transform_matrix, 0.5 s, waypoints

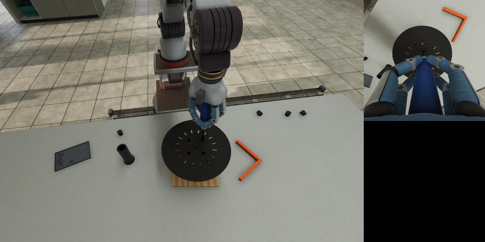R 928 43 280, 5 -1 -100, 64 77 2, 7, tips 19 -11 145, 18 12 145, -18 6 145, -18 -5 146. Base. Camera 1235 -56 672, -62 6 -78, 13 99 -3
matrix: -0.766 0.641 0.046 0.928 0.642 0.767 -0.010 0.043 -0.041 0.022 -0.999 0.280; gripper: 0.007; thumb: 0.019 -0.011 0.145; index: 0.018 0.012 0.145; middle: -0.018 0.006 0.145; ring: -0.018 -0.005 0.146
base: 0.000 0.000 0.000

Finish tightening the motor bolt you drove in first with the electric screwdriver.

matrix: -0.766 0.641 0.046 0.929 0.642 0.767 -0.010 0.042 -0.042 0.021 -0.999 0.275; gripper: 0.000; thumb: 0.017 0.006 0.137; index: 0.025 -0.015 0.129; middle: -0.010 -0.013 0.134; ring: -0.010 0.015 0.135
